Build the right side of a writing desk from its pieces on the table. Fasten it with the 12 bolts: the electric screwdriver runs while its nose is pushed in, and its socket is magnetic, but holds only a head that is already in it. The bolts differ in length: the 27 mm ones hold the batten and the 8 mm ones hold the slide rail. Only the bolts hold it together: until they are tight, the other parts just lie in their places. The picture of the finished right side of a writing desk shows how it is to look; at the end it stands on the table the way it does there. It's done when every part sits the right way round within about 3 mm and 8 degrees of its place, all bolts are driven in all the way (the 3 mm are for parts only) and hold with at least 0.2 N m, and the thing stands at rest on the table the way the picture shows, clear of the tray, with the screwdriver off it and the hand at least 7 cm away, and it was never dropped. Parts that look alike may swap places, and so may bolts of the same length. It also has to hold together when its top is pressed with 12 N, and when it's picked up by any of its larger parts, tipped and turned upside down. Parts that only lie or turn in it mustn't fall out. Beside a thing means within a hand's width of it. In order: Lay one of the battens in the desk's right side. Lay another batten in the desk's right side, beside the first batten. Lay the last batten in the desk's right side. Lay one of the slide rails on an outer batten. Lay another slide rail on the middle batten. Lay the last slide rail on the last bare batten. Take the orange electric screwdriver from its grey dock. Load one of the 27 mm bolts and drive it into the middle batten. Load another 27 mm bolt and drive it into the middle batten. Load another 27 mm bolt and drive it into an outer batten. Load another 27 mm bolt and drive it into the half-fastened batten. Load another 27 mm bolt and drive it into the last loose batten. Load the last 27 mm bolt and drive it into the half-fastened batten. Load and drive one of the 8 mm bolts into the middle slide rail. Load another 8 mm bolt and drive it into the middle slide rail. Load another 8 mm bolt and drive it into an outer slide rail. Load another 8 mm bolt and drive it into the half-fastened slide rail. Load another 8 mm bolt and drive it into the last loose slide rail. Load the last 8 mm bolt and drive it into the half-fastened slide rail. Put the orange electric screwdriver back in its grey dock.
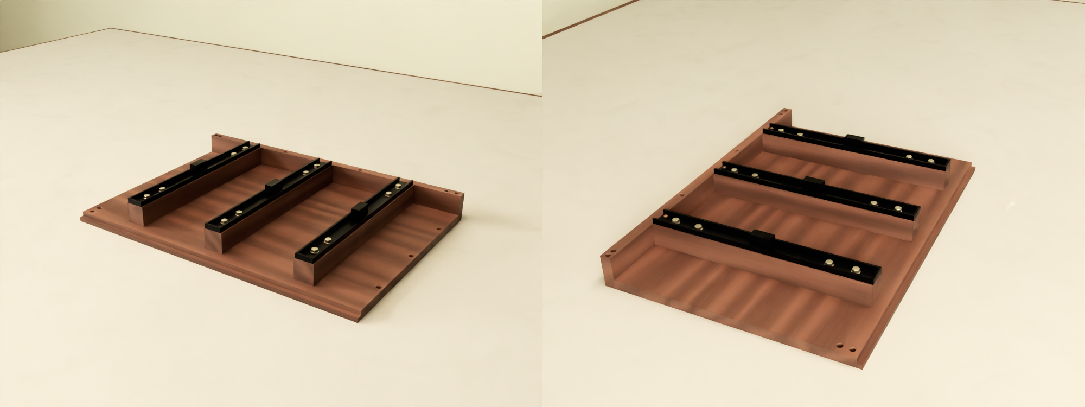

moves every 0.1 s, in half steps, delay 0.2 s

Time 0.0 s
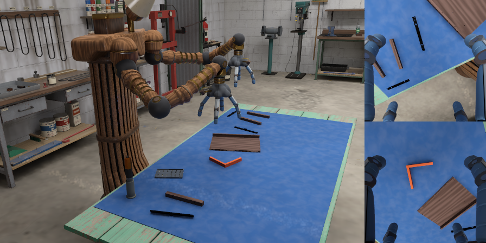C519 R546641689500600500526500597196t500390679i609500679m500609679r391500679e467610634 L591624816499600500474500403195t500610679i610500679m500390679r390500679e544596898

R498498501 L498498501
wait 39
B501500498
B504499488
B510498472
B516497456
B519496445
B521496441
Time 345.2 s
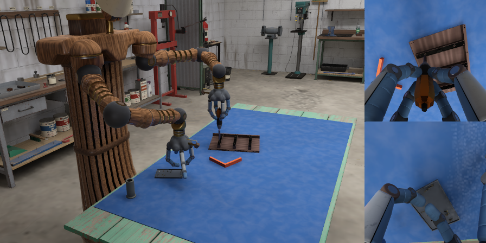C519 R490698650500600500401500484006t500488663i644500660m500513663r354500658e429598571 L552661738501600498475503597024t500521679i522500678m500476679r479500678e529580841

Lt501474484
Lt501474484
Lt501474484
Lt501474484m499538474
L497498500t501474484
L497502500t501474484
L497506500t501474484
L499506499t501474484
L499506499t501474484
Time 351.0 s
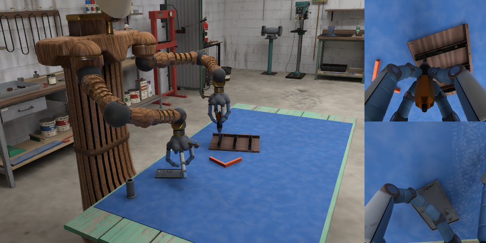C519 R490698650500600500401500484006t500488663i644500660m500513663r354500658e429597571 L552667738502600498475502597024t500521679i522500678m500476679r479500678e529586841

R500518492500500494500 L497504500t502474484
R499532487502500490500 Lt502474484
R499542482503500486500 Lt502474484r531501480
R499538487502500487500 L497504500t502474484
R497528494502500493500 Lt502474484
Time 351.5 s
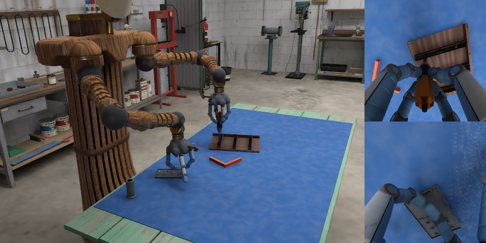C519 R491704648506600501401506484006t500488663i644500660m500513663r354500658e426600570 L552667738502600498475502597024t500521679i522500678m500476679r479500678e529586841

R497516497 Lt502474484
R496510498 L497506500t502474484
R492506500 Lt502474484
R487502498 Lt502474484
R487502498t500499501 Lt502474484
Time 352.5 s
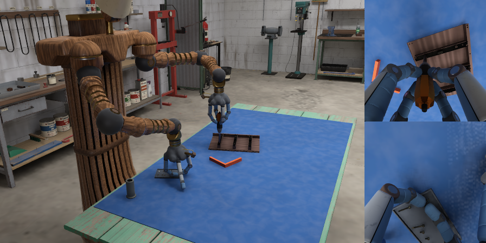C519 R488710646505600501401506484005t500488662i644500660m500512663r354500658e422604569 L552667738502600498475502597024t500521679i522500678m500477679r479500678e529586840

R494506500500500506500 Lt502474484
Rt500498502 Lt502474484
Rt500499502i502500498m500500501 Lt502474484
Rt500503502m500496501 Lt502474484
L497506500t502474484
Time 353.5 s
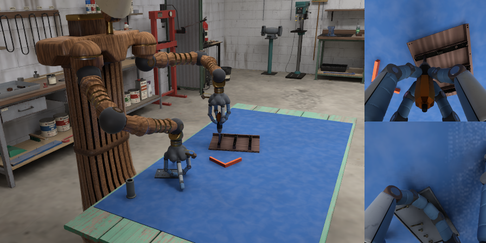C519 R487710646500600501401501484000t500492662i643500661m500508662r355500658e425604570 L552667738502600498475502597024t500521679i522500678m500476679r479500678e529586840

Ri497500502r508500506 L497504500t502474484
Rr507500505 Lt502474484
Ri498500501r505500504 Lt502474484
Ri494500504r505500504 L497506500t502474484
Ri493500505r506500504 Lt502474484
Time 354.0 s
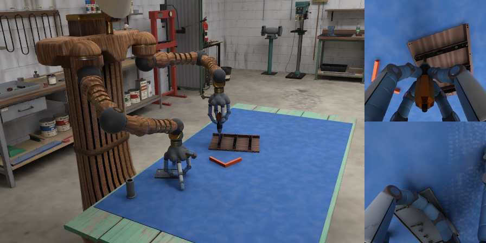C519 R487711646500600500401500484000t500492661i638500664m500508661r364500665e425604571 L552668738502600498475502597024t500521679i522500678m500476679r479500678e529586840

Ri493500505 L497504500t502474484
R499502499 Lt502474484
R497496497 Lt502474484
R496486498 L497506500t502474484
R496476501 Lt501474484i472507482m509538474r533494479
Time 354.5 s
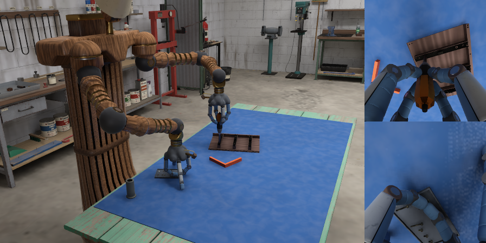C519 R487710646500600500401500484000t500493661i635500666m500508661r367500667e425604570 L552668738502600498475502597024t500520679i520497678m495476679r477503679e529586840

R497464503i498500501 Lt501474484i473509482m511538474r534492479
R498454504i498500501r501500501 Lt501474484m506538474r533496479
R500454506 Lt501474484i471504481
R498466504 Lt501474484r531499480
R499480501 Lt502474484i469502481m500538474
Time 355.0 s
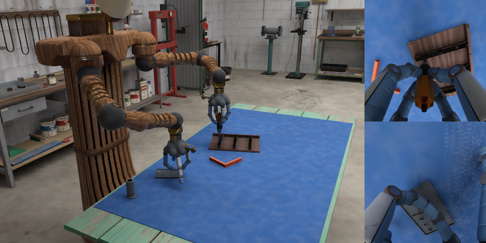C519 R486703646501600500401501484000t500493661i629500670m500507661r370500670e424599569 L552668738502600498475502597024t500521679i522500678m501476679r479499678e529586840

R497492500 Lt502474484
R497498500 Lt502474484
Lt502474484r531500480
Lt502474484
Lt502474484i469501481
L497506500t502474484
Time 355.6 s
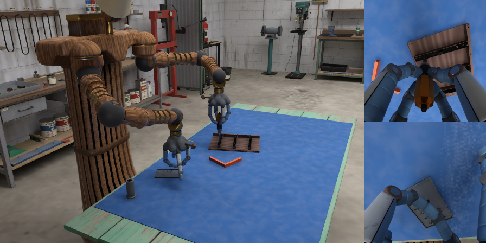C519 R486698647500600500401501484000t500493661i629500670m500507661r371500670e424596569 L552668738502600498475502597024t500521679i522500678m501476679r479499678e529586840

Lt502474484
Lt502474485
Lt502474485
Lt502474485
Lt502474484m499538474
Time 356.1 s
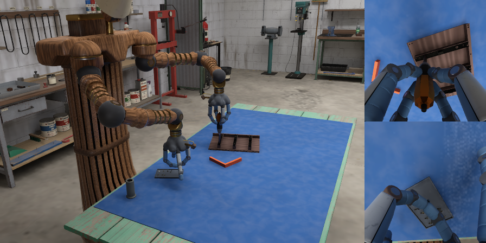C519 R486698647500600500401500484000t500493661i629500670m500507661r371500670e424596569 L552668738502600498475502597024t500521679i522500678m501476679r479499678e529587840

Lt502474484
Lt502474484
Lt502474484
Lt502474484
Lt502474484
Lt502474484
Lt502474484r531500481
Lt502474484
Lt502474484
Lt502474484r531500480
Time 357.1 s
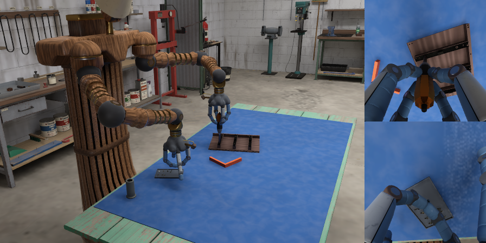C519 R486698647500600500401500484000t500493661i629500670m500507661r371500670e424596569 L552668738502600498475502597024t500521679i522500678m500476679r479499678e529586840

Lt502474484
L500504506497500503500t502474484
L505498514490500507500t502474484
L506496516488500505500t502474484
L502496511t502474484
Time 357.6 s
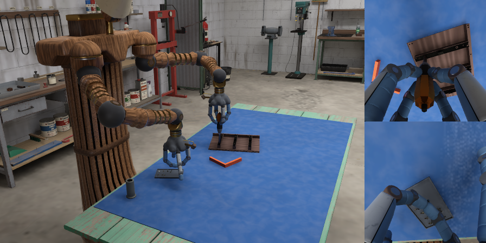C519 R486698647500600501401500484000t500493661i629500670m500507661r371500670e424596569 L552668738500600496475504597024t500521679i522500678m500476679r479500678e529587841

L494498497501500499500t502474484
L489496485509500495500t502474484e527482470
Re506496503 L488492484510500493500t502474484
L493486490t502474484
L497478497501500499500t502474484
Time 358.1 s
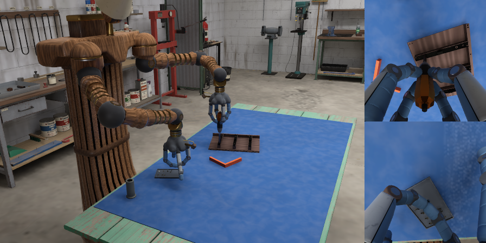C519 R486698647500600500401501484000t500493661i629500670m500507661r371500670e424597569 L553667739500600495475505597025t500521679i522500678m500477679r479500678e528586843

L496472501t502474484
L496470501t502474484
Rm499497498 Lt502474484
Lt502474484
Lt502474484
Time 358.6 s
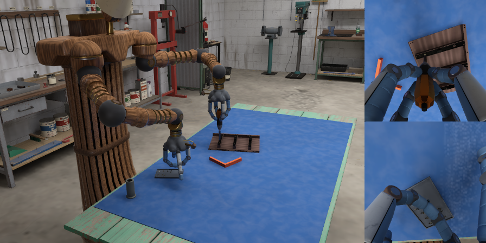C519 R486698647500600500401500484000t500493661i629500670m500507661r371500670e425596569 L552662738502600498475502597025t500521679i522500678m500477679r479500678e529581841

Lt502474484
Lt502474484
Lt502474484
Lt502474484
Lt502474484
Lt502474484
Lt502474484
Lt502474484
Lt502474484
Lt502474484
Lt502474484r530500481
Rm500497497 Lt502474484
Lt502474484
Lt502474484
Lt502474484
Lt502474484
R497490500m500496498 Lt502474484i469501480
R500476500 Lt502474484
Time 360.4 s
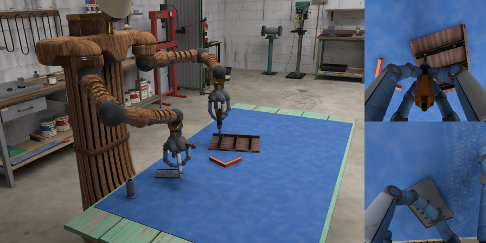C519 R486698647500600500401500484000t500493661i629500670m500508661r371500670e425596569 L552662738502600498475502597025t500521679i522500678m500477679r479500678e529581841

R503460500501512499500 Lt502474484
R504446502504532499500 Lt502474484
R504450502510552499500 Lt502474484
R506472500514568501500t500502499 Lt502474484
R504490502515576502500 Lt502474484
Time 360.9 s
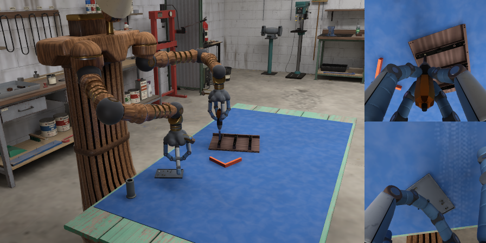C519 R487689648501600502400501496000t500492662i629500670m500507662r371500670e423593568 L552662738502600498475502597025t500521679i522500678m500477679r478500678e529581841

R504496502515578502500 Lt502474484
R504496502517578504500e459544497 Lt502474484
R504496502518576505500 Lt502474484
R501498501519576509500 Lt502474484
R501498501521576511500 Lt502474484
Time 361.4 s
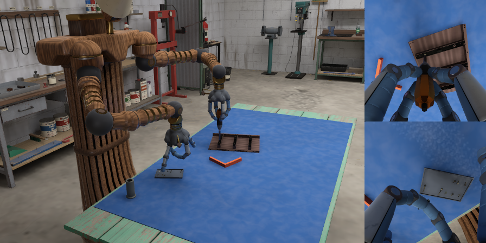C519 R490685649506599516427493568000t500493662i629500670m500507662r371500670e412603566 L552662738502600498475502597025t500521679i522500678m500477679r478500678e529581841

R504498502519574512500e464546506 L499488499t502474484
R503500503521574514500 L499472499t502474484
R503498503523574517500 L495456491497508503500t502474484
R501496501523574519500e468544510 L485442478490522507500t502474484
R503496500523572522500 L479446462480538511500t502474484
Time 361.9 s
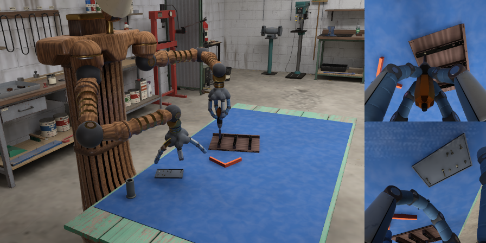C519 R492685650511595529493471595000t500493662i629500670m500507662r371500670e401617567 L552658737502600498476503597025t500521679i522500678m500477679r478500678e529580841

R504496502523570522500 L471464445473552514500t502474484
R504496502525570524500 L470480432467560514500t502474484
R504496502527570527500e472540517 L472490428464560511500t502474484
R503498500527570529500 L470490429461558508500t502474484
R501498501526568531500m501496497 L472488431459558505500t502474484e504576475
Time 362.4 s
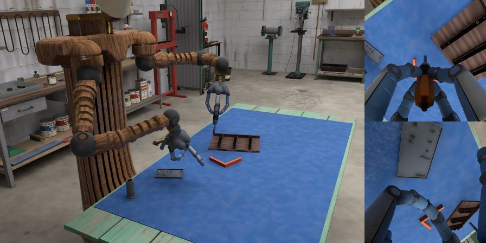C519 R493683650515589542562458567000t500493662i629500670m500507662r371500670e392629571 L545648723485596477519525595025t500521679i522500678m500477679r478500678e529586840

R501498504527566532500 L472486434456556502500t502474484
R503498503528566534500 L472486434450552499500t502474484
R504498502528564534500 L469490434448548496500t502474484e490590468
R503496503530560535500e485530519 L467494432448546494500t502474484
R501498501526550531500 L463502431451540491500t502474483
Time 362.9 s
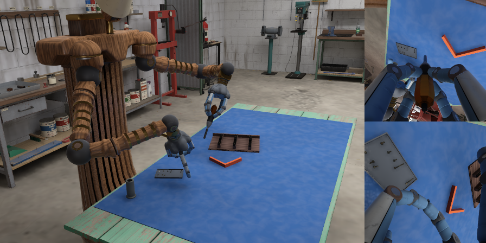C519 R495683651520582554597475502000t500493662i629500670m500507662r371500670e385640577 L537645703463580453560559554025t500521679i522500678m500477679r479500678e530608833

R500498500518534522500 L456510432456532491500t502473483
R500498500511520512500 L451518441468524494500t502473484e485566460
R499498499504508504500 L449522454482514498500t502474484
L456524467492504500500t502474484
R497498503500500500500 L467522476497500500500t502473483
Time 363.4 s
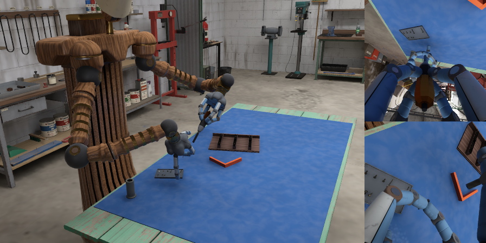C519 R496683651523576560594500465000t500493662i629500670m500507662r371500670e381646581 L526647684450562440574567507025t500521679i522500678m500477679r479500678e526630822

L481512488t502473483
L492504497t502473483
L496498501t502473483
Lt502473483m499538474
Lt502473483
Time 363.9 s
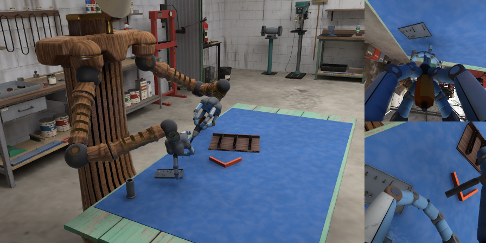C519 R496682652523576560594500465000t500493662i629500670m500507662r371500670e381646581 L520652679450561439574567505025t500521679i522500678m500477679r479500678e524636818

Lt502473483
Lt502473483i469500480
Lt502473483
Lt502473483
Lt502474483
Lt502474483
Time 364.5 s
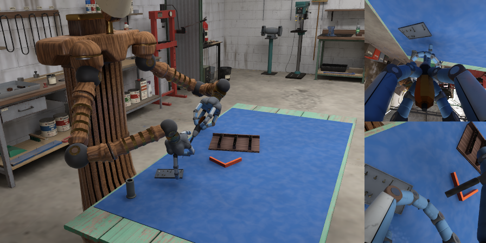C519 R496682652523576560594500465000t500493662i629500670m500507662r371500670e381646581 L519652680450561439574567505024t500521679i522500678m500477679r479500678e524636818

Lt502473483
Lt502474484
Lt502474484
Lt502474484
Lt502474484
Lt502474484
Lt502474484
Lt502474484
Lt502474484
Lt502474484i469501480
Lt503474484
Lt503474484
Lt503474484
Lt503474484
R504494504 Lt503474484
R510488507 Lt503474484
R514482512 Lt503474484
R515480513 Lt503474484
R512482513 Lt503474484
R509486510 Lt503474484
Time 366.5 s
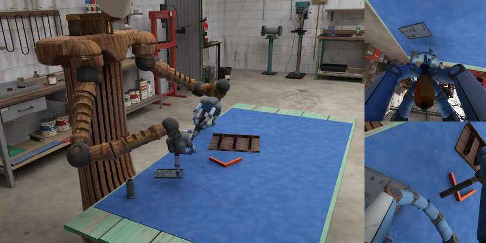C519 R498680653523576560594500465000t500493662i629500670m500507662r371500670e384646580 L519652680450561439574567505024t500521679i522500678m500477679r479500678e524636818

R504490507 Lt503474484
R500494503 Lt503474484
Lt503474484
Lt503474484
Lt503474484
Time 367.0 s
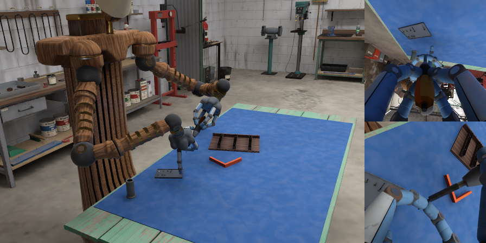C519 R500677655522577560594500465000t500493662i629500670m500507662r371500670e388644580 L519652680450561439574567505024t500521679i522500678m500477679r479500678e524636818

Lt503474484
Lt503474484
Lt503474484
R497496503 Lt503474484
R498496504 Lt503474484
R501496504 Lt503474484
R501496504 L499498501497502497500t503474484
R498496504 L499498501495506494500t503474484
R497494503 L497498500489514488500t503474484e503500494
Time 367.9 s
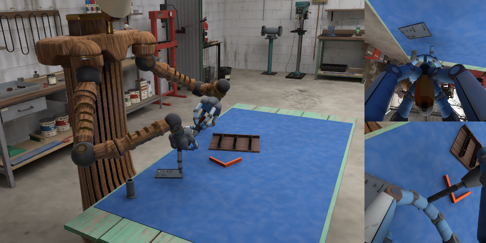C519 R501677656523576560594500465000t500493662i629500670m500507662r371500670e388644580 L519652680450561439575566505024t500521679i522500678m500477679r479500678e524636818

R499496501 L497498500481526477500t503474484
L497498500473534468500t503474484
L497498500469538463500t503474484e498512489
Rt500503498i498500501m501495496r502500501 L499496501469538461500t503474484
Ri496500502m501494495r505500503 L499496501470538462500t503474484
